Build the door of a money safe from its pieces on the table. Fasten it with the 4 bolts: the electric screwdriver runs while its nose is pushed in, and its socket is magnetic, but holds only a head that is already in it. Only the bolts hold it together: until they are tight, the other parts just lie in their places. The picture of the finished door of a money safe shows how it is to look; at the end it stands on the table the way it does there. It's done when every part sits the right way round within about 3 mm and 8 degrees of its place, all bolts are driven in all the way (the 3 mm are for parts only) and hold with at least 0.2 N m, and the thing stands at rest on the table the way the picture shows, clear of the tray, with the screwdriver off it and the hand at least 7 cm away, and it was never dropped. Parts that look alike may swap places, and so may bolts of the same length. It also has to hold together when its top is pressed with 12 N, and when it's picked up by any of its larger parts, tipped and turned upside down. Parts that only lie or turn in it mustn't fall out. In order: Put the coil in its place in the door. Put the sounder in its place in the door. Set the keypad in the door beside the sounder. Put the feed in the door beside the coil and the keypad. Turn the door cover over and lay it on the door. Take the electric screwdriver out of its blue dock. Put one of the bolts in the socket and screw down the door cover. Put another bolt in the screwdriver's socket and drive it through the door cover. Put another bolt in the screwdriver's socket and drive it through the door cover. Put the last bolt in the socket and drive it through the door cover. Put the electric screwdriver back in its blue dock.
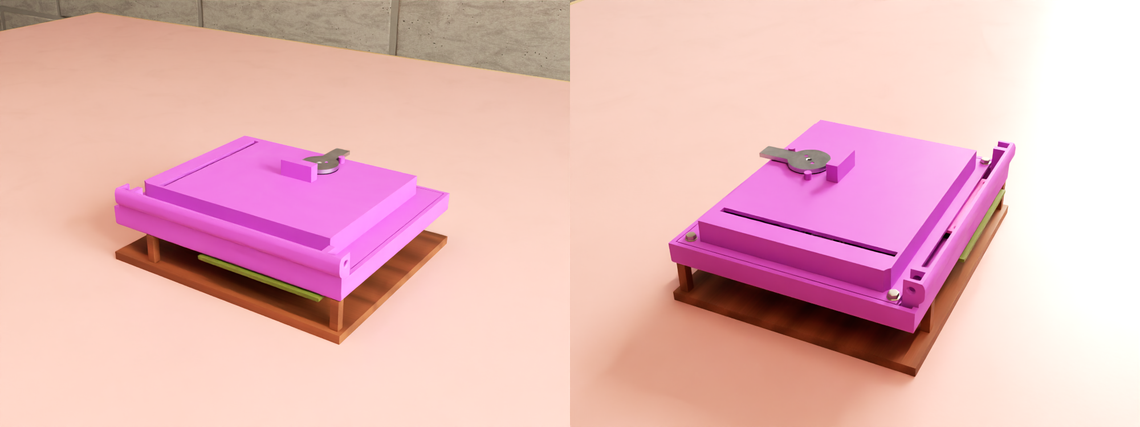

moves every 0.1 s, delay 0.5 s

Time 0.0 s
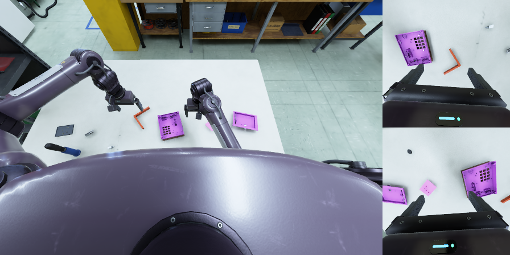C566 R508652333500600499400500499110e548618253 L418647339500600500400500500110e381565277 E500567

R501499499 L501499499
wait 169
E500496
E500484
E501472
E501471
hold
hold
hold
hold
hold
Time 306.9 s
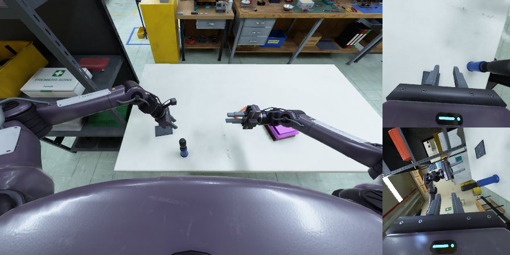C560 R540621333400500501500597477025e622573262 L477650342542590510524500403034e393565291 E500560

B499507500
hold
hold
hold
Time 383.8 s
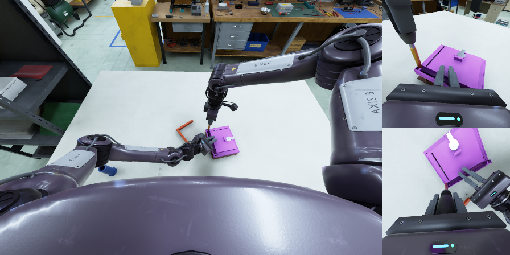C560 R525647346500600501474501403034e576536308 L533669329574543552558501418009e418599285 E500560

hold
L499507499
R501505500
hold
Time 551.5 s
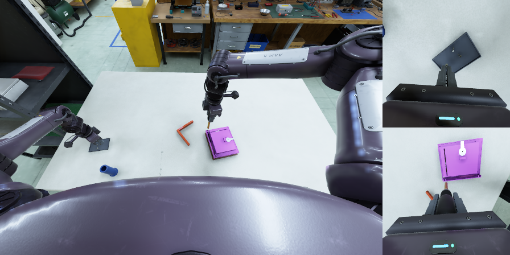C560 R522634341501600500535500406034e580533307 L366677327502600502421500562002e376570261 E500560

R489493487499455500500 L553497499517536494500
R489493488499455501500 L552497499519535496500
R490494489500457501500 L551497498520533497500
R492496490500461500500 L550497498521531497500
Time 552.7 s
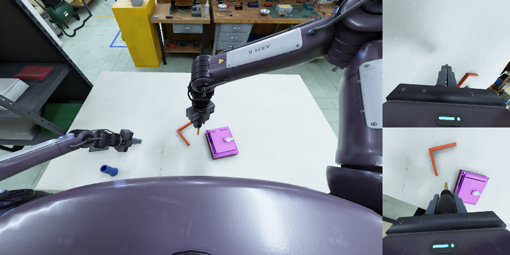C560 R508630329500600499583500555034e567521307 L429674327549580535546443568002e372568250 E500560

R501499499 L552495498533522506500
L551496497534520506500
L549496498534518507500
L547495498534516507500
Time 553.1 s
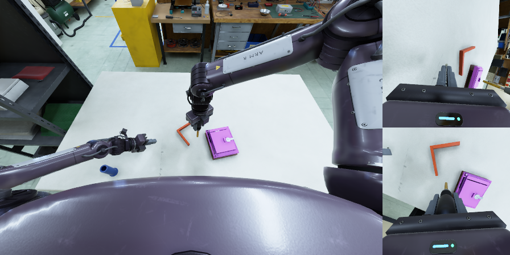C560 R508635329501600499582500557034e566524308 L451673326561566544567427516002e375576252 E500560

L547495498533514507500
L548496498534512508500
L546496499532510508500
L540496501526507506500
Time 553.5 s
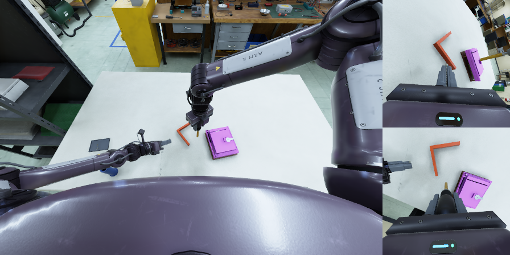C560 R508635329501600499582500557034e566524308 L473671326572548551569440459002e382587256 E500560

L531497503517504504500
L522498504509502502500
L514499504504501501500
L508499503
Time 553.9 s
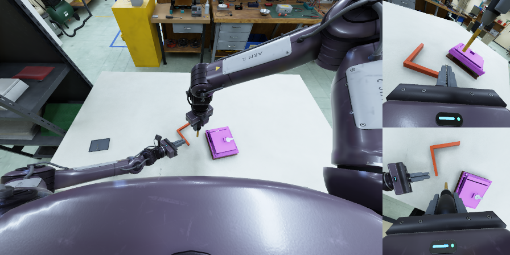C560 R508635329501600499582500557034e566524308 L494670326578529555561478424002e393598260 E500560

L504499502
hold
hold
hold
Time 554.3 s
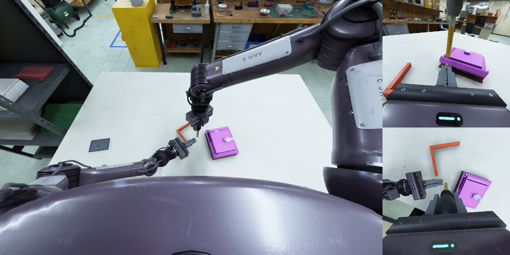C560 R508635329500600499582500557034e566524308 L506669328580520556557500418002e400603263 E500560

hold
hold
hold
hold
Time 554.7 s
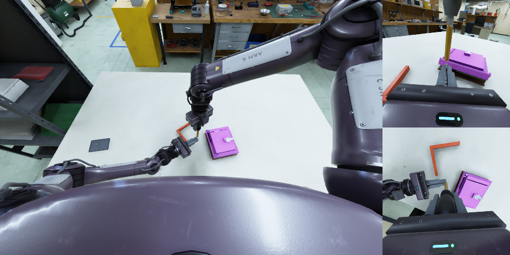C560 R508635329500600499582500557034e566524308 L507668329580520556557500418002e401604264 E500560

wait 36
R501500499
R501501498
R501502497
R500503498
hold
hold
hold
hold
R501499498
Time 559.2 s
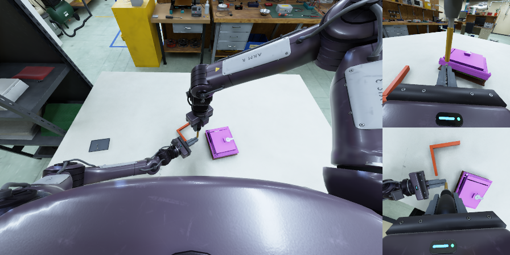C560 R508636328501600499582500557034e566525308 L507669329580520556557500418002e401604264 E500560

hold
hold
hold
hold
hold
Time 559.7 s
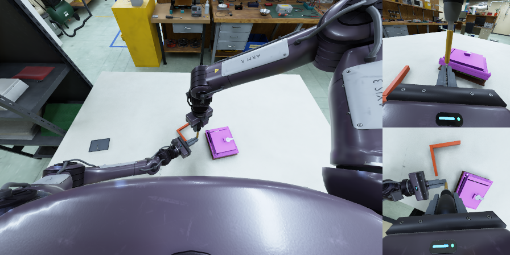C560 R508636328500600499582500557034e565525308 L507668329580520556557500418002e401604264 E500560

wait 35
R500500500
R500502500
hold
R501500499
R500500499
hold
R500499498
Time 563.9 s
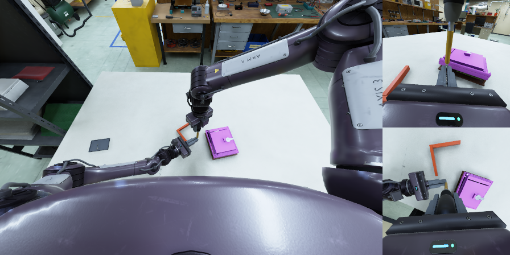C560 R508637329500600499582500557034e565525309 L507668329580520556557500418002e401604264 E500560

R501499497
hold
R502500499
hold
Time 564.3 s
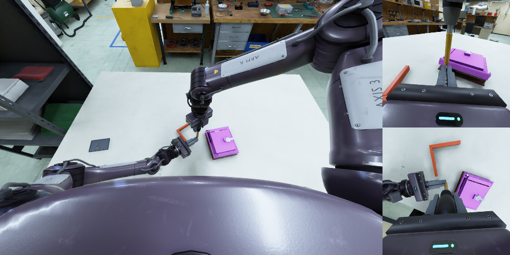C560 R507638329501600499582500557034e565526309 L507669329580520556557500418002e401604264 E500560

hold
hold
R500499499
hold
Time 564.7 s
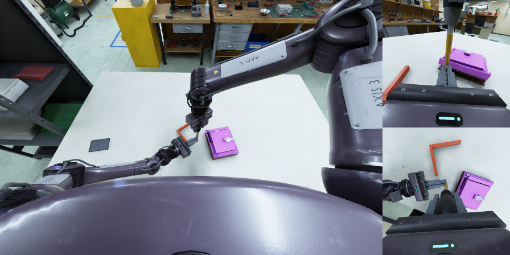C560 R508638328501600499582500557034e565526309 L507669329580520556557500418002e401604264 E500560

hold
hold
hold
hold
hold
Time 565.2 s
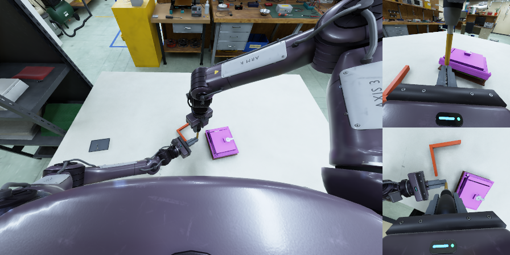C560 R508638328500600499582500557034e565526309 L507669329580520556557500418002e401604264 E500560

hold
hold
R501500499
hold
R501501499
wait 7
R500500499500501500500
R500500499500505500500
R500500499501511500500
R500500499501519500500
R501500499500526500500
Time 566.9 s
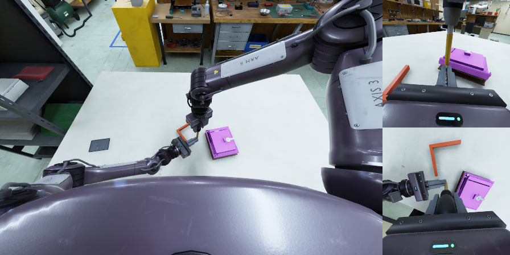C560 R508638328500600499582500557034e565526309 L507669329580521556557500418002e401604264 E500560

R501500499500529501500
R501500499501530501500e505508501
R500500499501529500500
R500500499500529500500
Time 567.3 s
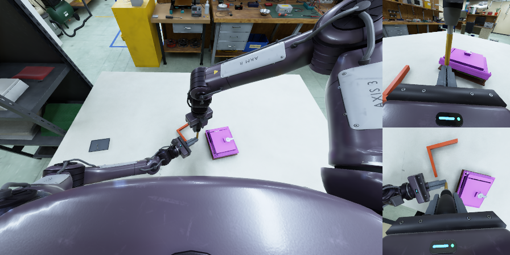C560 R508638328501600499591500542034e566527309 L507669329580520556557500418001e401604264 E500560

R500500499500529500500
R501500499500529500500
R501500499500529500500
R501500499501526500500
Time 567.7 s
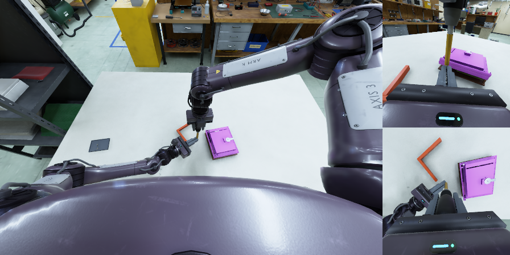C560 R507638328500600499600500499034e568531309 L507669329580520556557500418001e401604264 E500560

R500500499501519500500
R500500499500511500500
R501500499500505500500
hold
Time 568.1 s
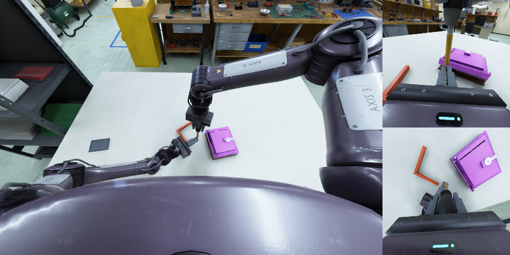C560 R508638328499600499590500456034e571535310 L507669328580520556557500418002e401604264 E500560

hold
hold
hold
hold
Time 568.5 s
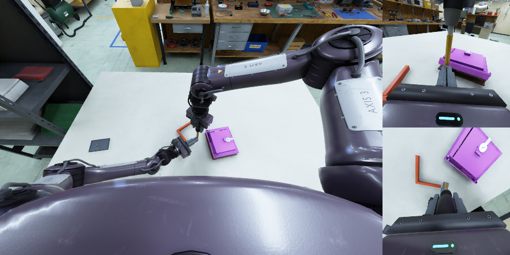C560 R508638328499600499579500439034e572537310 L507669329580520556557500418001e401604264 E500560

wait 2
R500500499500496500500e497497500
R500500499500491500500
R501500499501488500500
R501500499501488500500
R501500499500492500500
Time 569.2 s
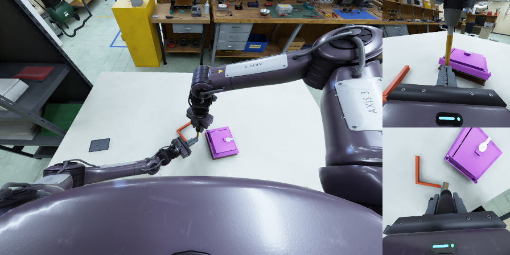C560 R508638328499600499579500439034e572537310 L507669329580520556557500418002e401604264 E500560

hold
hold
hold
hold
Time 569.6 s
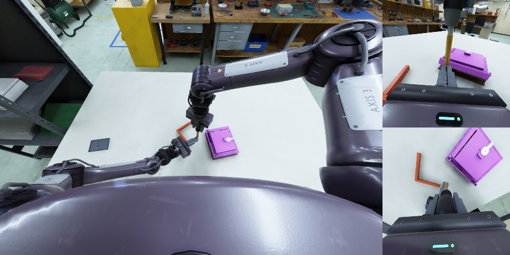C560 R507638328499600499586500449034e571535310 L507668329580520556557500418002e401603264 E500560

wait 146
R501500500
R500500499
hold
R500500498
R501500498
hold
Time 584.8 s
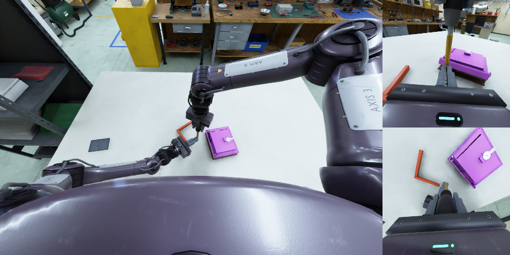C560 R508638328499600499589500455034e571534310 L507668329580520556557500418002e401603264 E500560

R502500499
R501500499
hold
R500500499
